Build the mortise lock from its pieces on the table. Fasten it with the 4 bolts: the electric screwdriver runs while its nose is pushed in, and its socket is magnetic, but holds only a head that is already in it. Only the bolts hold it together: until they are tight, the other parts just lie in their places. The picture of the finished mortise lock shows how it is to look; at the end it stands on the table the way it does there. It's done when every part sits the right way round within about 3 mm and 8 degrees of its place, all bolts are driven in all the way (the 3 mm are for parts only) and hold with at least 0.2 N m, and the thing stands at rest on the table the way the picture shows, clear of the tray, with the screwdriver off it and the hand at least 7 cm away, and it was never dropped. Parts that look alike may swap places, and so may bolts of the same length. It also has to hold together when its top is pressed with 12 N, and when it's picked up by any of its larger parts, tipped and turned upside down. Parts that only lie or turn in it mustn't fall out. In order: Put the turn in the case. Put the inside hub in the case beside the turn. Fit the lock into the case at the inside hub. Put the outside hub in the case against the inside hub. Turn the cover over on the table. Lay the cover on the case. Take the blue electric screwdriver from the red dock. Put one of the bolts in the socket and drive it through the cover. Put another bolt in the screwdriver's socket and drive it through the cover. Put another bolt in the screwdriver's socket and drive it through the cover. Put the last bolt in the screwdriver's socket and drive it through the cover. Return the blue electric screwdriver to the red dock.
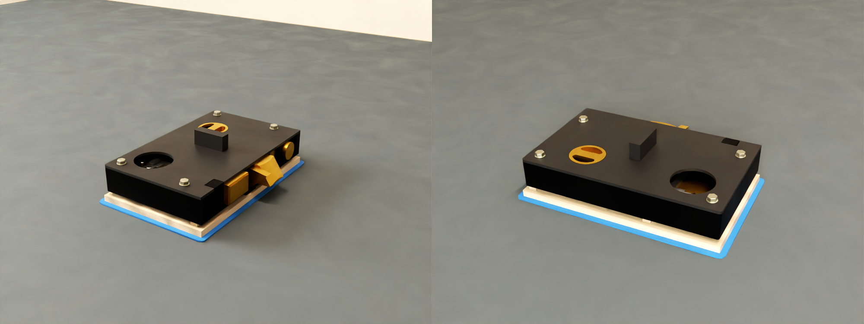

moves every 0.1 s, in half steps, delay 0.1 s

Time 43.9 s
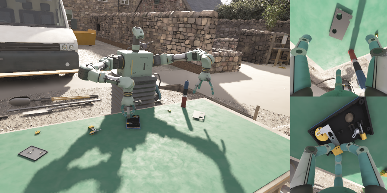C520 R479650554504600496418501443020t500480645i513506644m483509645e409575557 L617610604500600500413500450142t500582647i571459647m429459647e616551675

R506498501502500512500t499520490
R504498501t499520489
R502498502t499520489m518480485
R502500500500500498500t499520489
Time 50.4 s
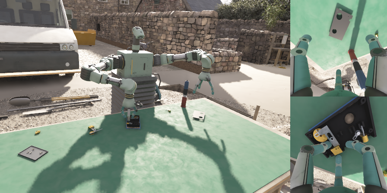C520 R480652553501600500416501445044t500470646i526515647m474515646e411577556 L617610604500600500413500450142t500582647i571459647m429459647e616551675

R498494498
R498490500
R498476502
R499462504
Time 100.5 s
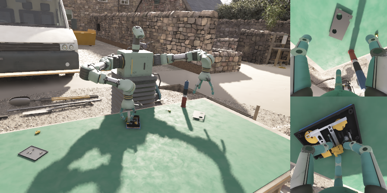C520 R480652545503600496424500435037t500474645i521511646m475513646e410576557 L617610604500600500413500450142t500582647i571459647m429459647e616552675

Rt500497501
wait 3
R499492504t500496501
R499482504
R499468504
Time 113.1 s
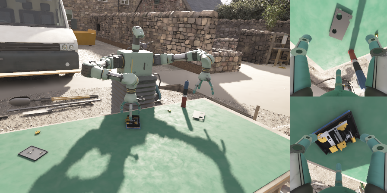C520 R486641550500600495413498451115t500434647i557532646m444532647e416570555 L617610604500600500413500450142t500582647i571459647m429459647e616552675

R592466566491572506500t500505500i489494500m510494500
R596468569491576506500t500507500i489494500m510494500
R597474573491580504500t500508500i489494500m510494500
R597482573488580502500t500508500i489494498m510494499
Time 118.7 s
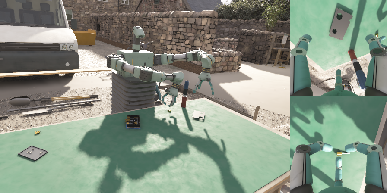C520 R554645600474594479482517597036t500474633i522513632m478513633e505580584 L617610604500600500413500450142t500582647i571459647m429459647e616552675

R501498504497536486500
R503500504494556479500t500503500i498499501m502499500
R505498507493578473500t500504499i497498499m504498498e483518485
R506500509492592469500t500508496i491495495m510494494
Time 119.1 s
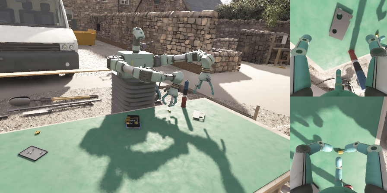C520 R555645600478596483506519598034t500475633i521512633m478513633e503582582 L618610604500600500413500450142t500582647i571459647m429459647e616553675

R508502511494600469500t500511494i486492491m515491491e479522486
R508504511498604470500m511493494
R510502508501606471500t500495504i506503505m493504505e477526484
R508504509503606473500t500491505i510506507
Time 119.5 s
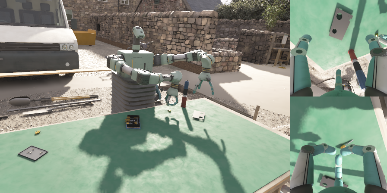C520 R557645602488599491563515576007t500486627i509505625m491505625e499587579 L617610604500600500413500450142t500582647i571459647m429459647e616551675

R508502509506600477500m490506506
R506500509507590480500t500497501
R503500506508568486500
R501498506504546491500
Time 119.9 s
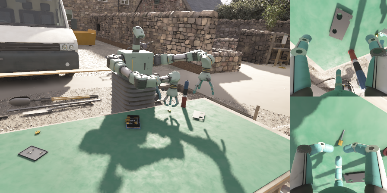C520 R559646604498600498596503528029t500477632i519511632m480511632e496594577 L617610604500600500413500450142t500582647i571459647m429459647e616552675

R498498502503526495500
hold
hold
hold
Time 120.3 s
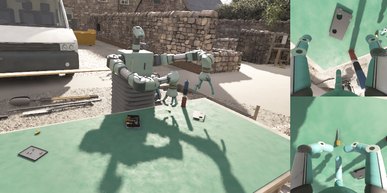C520 R559647604501600500599499512030t500477632i519511632m480511633e495596577 L617610604500600500413500450142t500582647i571459647m429459647e616552675

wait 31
R498498500500498500500
R496500499501490496500
R491504498504478491500
R485512495507460480500
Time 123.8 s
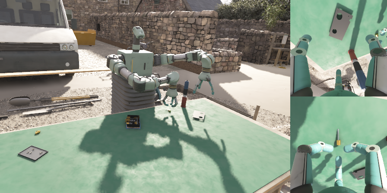C520 R559647604501600501599498515030t500477632i519511632m480511633e494597576 L617610604500600500413500450142t500582647i571459647m429459647e616552675

R480518493507444474500t500502500i499499500m501499500
R478524492504434467500t500504499i496497498m504497498
R480524492502434467500t500507497i492495496m508495495
R485524495501444471500t500500501i500500501m500500501
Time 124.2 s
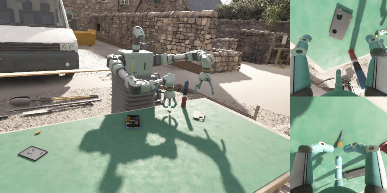C520 R557650603516598507587483546024t500480632i517510631m482510632e482604571 L617610604500600500413500450142t500582647i571459647m429459647e616552675

R489522496500460478500t500498501m498502502
R496520501500478488500
R500516502499490494500
R502512502
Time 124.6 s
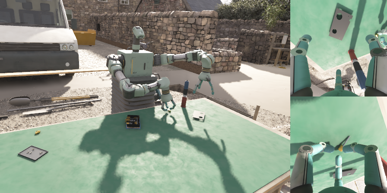C520 R556654602526596512571473564025t500479632i518510633m482510632e477608570 L617610604500600500413500450142t500582647i571459647m429459647e616552675

R500510502
hold
hold
hold
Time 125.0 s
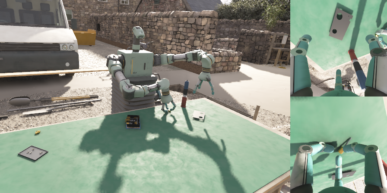C520 R556656603526596512571473565026t500479632i518510633m482511633e477609570 L617610604500600500413500450142t500582647i571459647m429459647e616552675

R498498502
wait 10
R498498500
R498500500500502500500
R498502502502504500500
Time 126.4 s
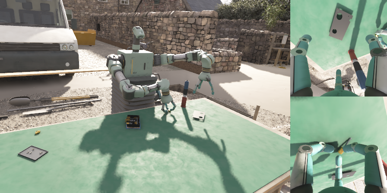C520 R557657603526596512571473565026t500479632i518510633m482511633e477610570 L617610604500600500413500450142t500582647i571459647m429459647e616552675

R498504502
R500504502
R500504502
R500504502
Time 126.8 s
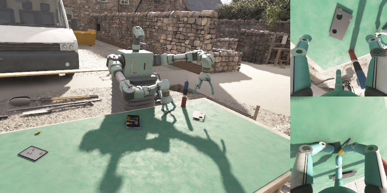C520 R557658603526596512572472563026t500479632i518510633m482511633e477611571 L617610604500600500413500450142t500582647i571459647m429459647e616552675

hold
R498500500
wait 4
Ri501500500
hold
Rt500503500i498499500m502498500
Rt500502499i498499499m502498498
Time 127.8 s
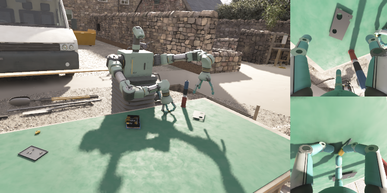C520 R557658603526596512572473563025t500479632i518511632m482510633e477611571 L617610604500600500413500450142t500582647i571459647m429459647e616552675

Rt500504498i495497497m505497497
Rt500505497i493496496m507496496
Rt500504498
hold
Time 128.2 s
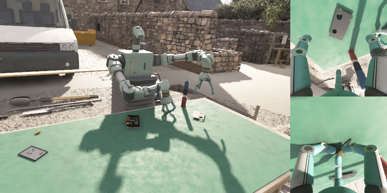C520 R557658603526596512572473563017t500485630i515508630m485507631e477611571 L617610604500600500413500450142t500582647i571459647m429459647e616552675

Rt500500501i496499499m504500499
Rm505500498
Rt500501500i495499498m505499497
hold
